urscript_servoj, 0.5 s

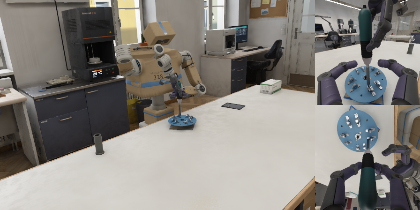R joints 125 35 -103 116 -60 21 19, 388 -131 200, 13 36 -92, -94 35 1, 24, tips 0 -19 145, 0 21 145. L joints 33 7 -92 116 53 -34 94, 366 -111 164, 74 -68 0, -68 -74 0, 45, tips 0 31 130, 0 -30 131. Torso joints 400. Base. Camera 1536 -1215 643, -75 59 -31, 63 77 -7
servoj([2.1846, 0.6111, -1.7924, 2.0217, -1.0530, 0.3591, 0.3312]) # right
rq_move(207) # right
set_thumb([0.000, -0.019, 0.145]) # right
set_index([0.000, 0.021, 0.145]) # right
servoj([0.5721, 0.1190, -1.6144, 2.0240, 0.9316, -0.5892, 1.6485]) # left
rq_move(165) # left
set_thumb([0.000, 0.031, 0.130]) # left
set_index([0.000, -0.030, 0.131]) # left
set_torso([0.400])
set_base([0.000, 0.000, 0.0000])

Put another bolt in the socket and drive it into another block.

servoj([2.1828, 0.5991, -1.7951, 2.0148, -1.0563, 0.3560, 0.3316]) # right
rq_move(237) # right
set_thumb([0.000, 0.008, 0.132]) # right
set_index([0.000, -0.019, 0.123]) # right
servoj([0.5722, 0.1204, -1.6147, 2.0241, 0.9302, -0.5882, 1.6502]) # left
set_thumb([0.000, 0.031, 0.131]) # left
set_base([0.000, 0.000, -0.0003])
